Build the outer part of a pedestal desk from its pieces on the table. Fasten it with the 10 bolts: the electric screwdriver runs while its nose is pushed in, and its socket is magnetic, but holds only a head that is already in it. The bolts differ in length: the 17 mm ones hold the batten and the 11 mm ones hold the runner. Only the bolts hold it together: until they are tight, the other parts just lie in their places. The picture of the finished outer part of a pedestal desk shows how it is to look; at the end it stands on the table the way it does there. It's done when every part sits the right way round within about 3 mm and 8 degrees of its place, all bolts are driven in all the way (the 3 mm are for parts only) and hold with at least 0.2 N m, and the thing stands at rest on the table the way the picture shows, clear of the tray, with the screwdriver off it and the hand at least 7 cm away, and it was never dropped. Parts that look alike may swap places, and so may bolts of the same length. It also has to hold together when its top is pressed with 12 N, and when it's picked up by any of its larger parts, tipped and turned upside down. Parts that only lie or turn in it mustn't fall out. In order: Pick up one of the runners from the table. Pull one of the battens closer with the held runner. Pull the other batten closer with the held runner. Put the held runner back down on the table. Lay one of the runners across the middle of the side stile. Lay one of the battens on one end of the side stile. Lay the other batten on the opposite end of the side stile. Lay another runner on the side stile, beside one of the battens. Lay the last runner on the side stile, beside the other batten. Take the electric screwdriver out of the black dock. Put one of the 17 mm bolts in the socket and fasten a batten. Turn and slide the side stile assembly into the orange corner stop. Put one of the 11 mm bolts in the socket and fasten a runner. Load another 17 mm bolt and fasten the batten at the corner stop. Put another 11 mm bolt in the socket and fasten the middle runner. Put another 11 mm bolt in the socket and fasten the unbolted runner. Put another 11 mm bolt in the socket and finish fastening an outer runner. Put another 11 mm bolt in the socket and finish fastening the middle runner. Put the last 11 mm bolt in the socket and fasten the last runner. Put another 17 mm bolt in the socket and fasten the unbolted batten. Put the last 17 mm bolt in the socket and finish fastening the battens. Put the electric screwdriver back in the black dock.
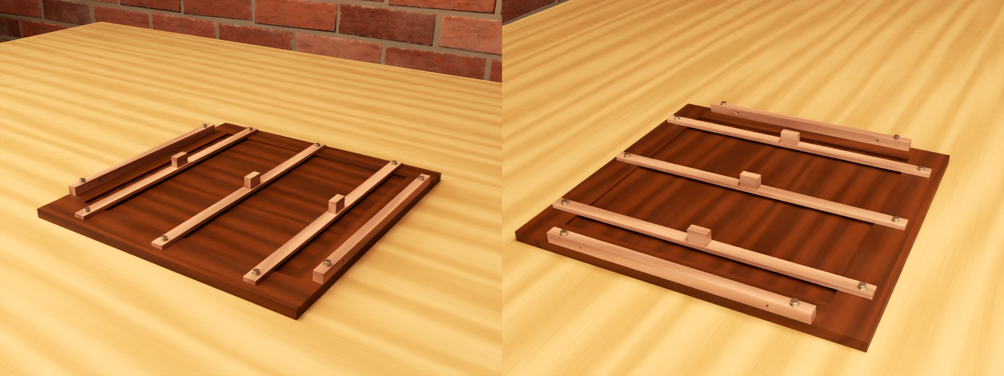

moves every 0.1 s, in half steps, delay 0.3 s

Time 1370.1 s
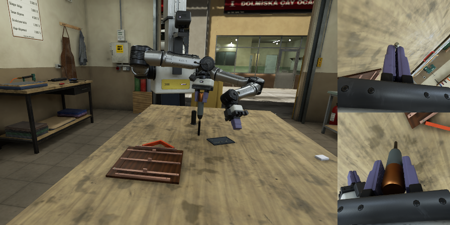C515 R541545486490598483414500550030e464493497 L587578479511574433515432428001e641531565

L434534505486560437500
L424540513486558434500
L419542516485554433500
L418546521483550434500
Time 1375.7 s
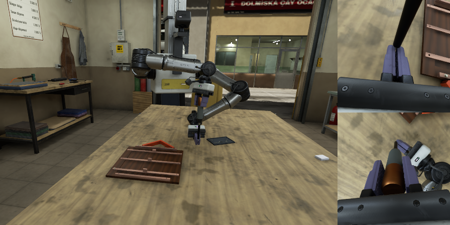C515 R540550487484598489439499579030e467497497 L542601489500540408400500501002e609538539

R500500500499540499500
R500500500499540499500
R500500500499540499500
R501500501499540499500
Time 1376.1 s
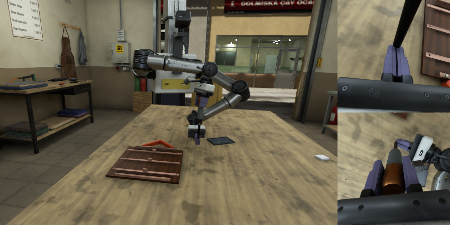C515 R540550487481598494464499593030e468497497 L542601489500540408400500501001e610538539

R501500501499540499500
R501500501500540500500
R500500500499538499500
R500500500499516499500
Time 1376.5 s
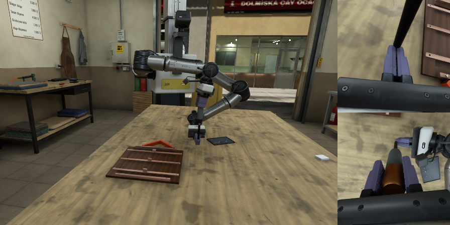C515 R540551488479598499492499600030e469498497 L542601489500540408400500501000e610538539

R499500499499492499500
R501498499499486499500
hold
hold
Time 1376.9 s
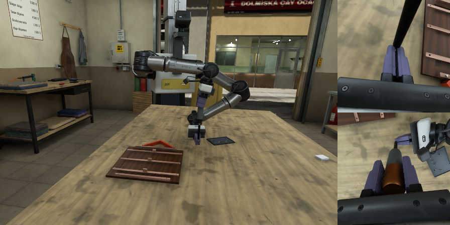C515 R540551488479598502505499600030e469499497 L542601489500540408400500500001e609538539

hold
R500500500e497588492
L500500500e497498497
R499502499 L501502501500500500500
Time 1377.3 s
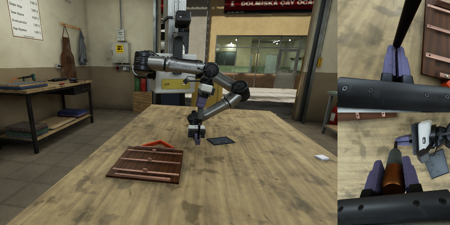C515 R540550488479598501502499600030e469499497 L542601489500540408400500500001e609538539

hold
hold
hold
hold
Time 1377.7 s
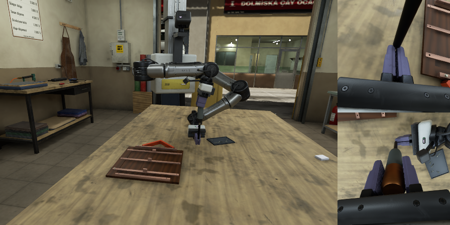C515 R540551488480598501502499600030e469509496 L542601489500540408400500500001e609537539

hold
hold
hold
hold
